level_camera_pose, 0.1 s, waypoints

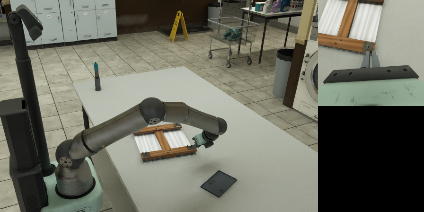R 192 858 1263, -30 80 52, 86 0 51, 6. Base. Camera 919, 0 45 89, 100 0 0
R548715566470580552586500551006 B500500500

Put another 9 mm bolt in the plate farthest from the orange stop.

R548717566469579553587500550000
